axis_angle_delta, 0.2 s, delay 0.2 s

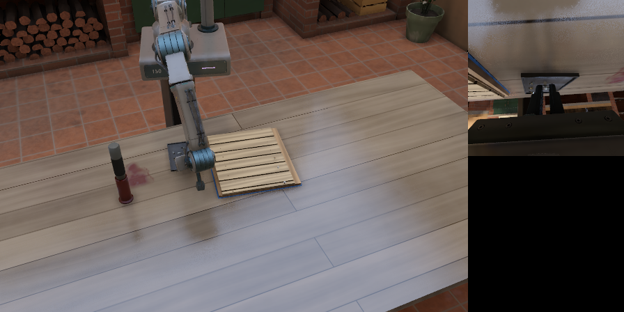R 519 19 29, -73 -24 -64, 31 -95 0, 10. Base. Camera 1711 56 1097, -74 8 -66, 12 99 0

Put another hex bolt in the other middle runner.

position: -1.1 -0.3 -0.5
base: 0.0 0.0 0.0
